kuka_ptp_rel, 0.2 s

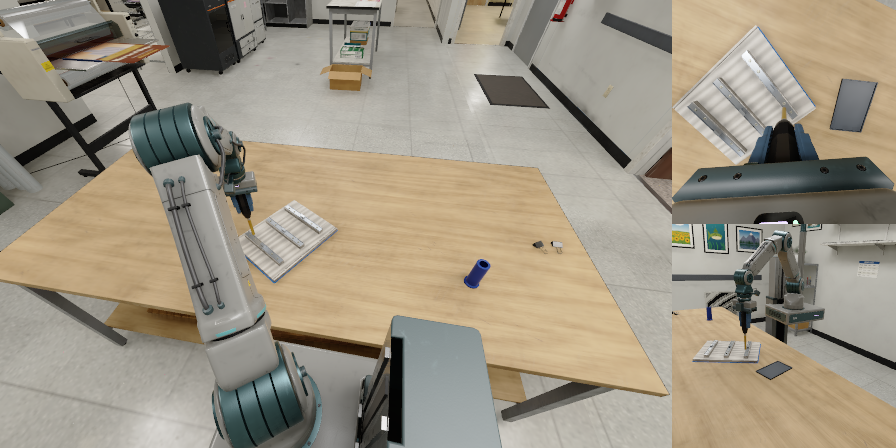R joints 54 42 -10 85 9 55 -3, 342 -509 178, -1 2 -100, 90 43 0, 29. Torso joints 533. Base. Head -80 47. Camera -62 71 784, 12 -67 -73, -98 -17 0

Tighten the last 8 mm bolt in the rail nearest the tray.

PTP_REL {A1 -0.04, A2 0.17, A3 0.01, A4 -0.11, A5 0.02, A6 -0.06, A7 0.06}
GRIP(19.5)
